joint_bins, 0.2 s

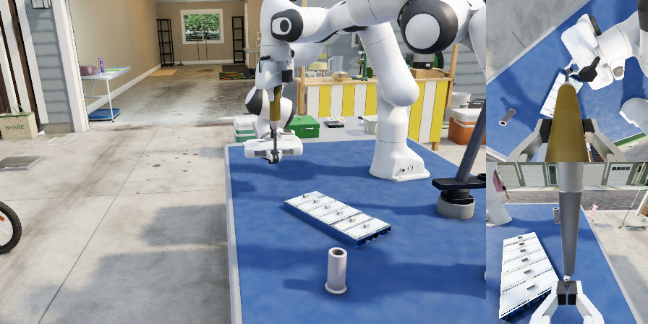R joints -7 24 8 131 83 74 -153, 540 -170 910, 0 97 -25, 100 -1 -1, 2. L joints 32 31 22 73 -11 78 19, 541 -159 1121, 0 -1 -100, -56 -83 0, 35. Camera 710 1047 1322, -5 -94 -33, -100 6 -3

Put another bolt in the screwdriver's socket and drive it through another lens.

128 128 128 128 128 128 128 14 127 127 128 133 128 124 128 79
